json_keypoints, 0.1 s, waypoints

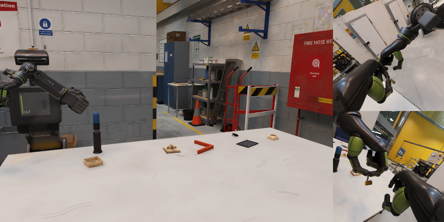R 570 -143 252, 19 47 -86, 66 59 47, 10, tips 17 30 107, 18 65 108, 6 44 74, -10 40 66, -21 39 60. L 512 -99 277, 20 -26 -94, -79 53 -31, 0, tips 17 -40 106, 19 -55 107, 7 -44 65, -10 -42 58, -22 -41 52. Base. Camera 1763 230 468, -92 35 -19, 35 94 1
{"right": {"points": [546.5, -199.2, 355.3, 560.1, -152.2, 244.7, 579.5, -134.6, 258.5], "thumb": [17.4, 29.6, 106.6], "index": [17.7, 64.8, 108.0], "middle": [6.2, 43.7, 73.8], "ring": [-9.6, 39.8, 65.7], "little": [-21.3, 39.3, 59.6]}, "left": {"points": [488.2, -67.5, 390.1, 504.0, -93.8, 273.7, 519.8, -104.3, 279.9], "thumb": [17.1, -39.7, 105.9], "index": [18.8, -54.8, 107.3], "middle": [6.7, -44.4, 64.7], "ring": [-9.8, -42.1, 57.6], "little": [-21.5, -41.2, 52.3]}, "base": [0.0, 0.0, 0.000]}

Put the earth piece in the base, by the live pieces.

{"right": {"points": [547.3, -196.3, 356.0, 560.9, -149.8, 245.2, 580.4, -132.4, 258.9], "thumb": [17.4, 29.2, 106.8], "index": [17.9, 64.6, 107.0], "middle": [6.2, 43.7, 73.0], "ring": [-9.6, 40.1, 65.2], "little": [-21.4, 39.4, 59.4]}, "left": {"points": [489.7, -65.9, 389.7, 504.4, -92.0, 273.1, 520.2, -102.7, 279.2], "thumb": [16.9, -41.3, 105.1], "index": [19.8, -52.5, 105.8], "middle": [6.7, -43.4, 66.0], "ring": [-9.9, -41.0, 58.4], "little": [-21.3, -41.0, 52.6]}, "base": [0.5, 6.4, 0.000]}
